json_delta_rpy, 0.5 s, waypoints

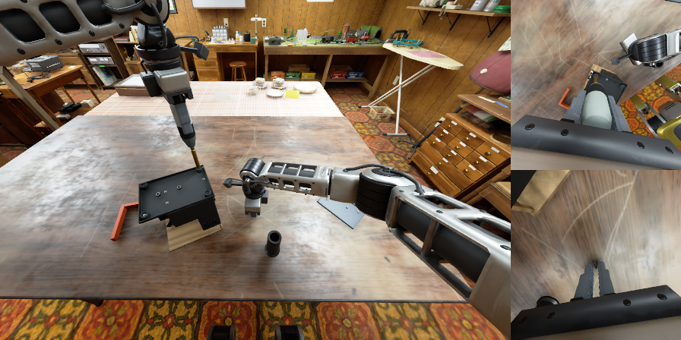R 441 5 14, -1 0 -100, 100 -6 -1, 11. L 479 169 349, -1 0 -100, -82 -57 0, 37. Base. Head 0 46. Camera 121 0 562, 70 0 -72, 0 -100 0

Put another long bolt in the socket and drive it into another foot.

{"right": {"position": {"x": 0.0, "y": 0.0, "z": -4.0}, "rotation": {"roll": 0.0, "pitch": -0.1, "yaw": 0.0}}, "left": {"position": {"x": -0.2, "y": -0.1, "z": 1.2}, "grip": 0.24}, "base": {"forward": -0.1, "left": 0.0, "turn_left": 0.0}}
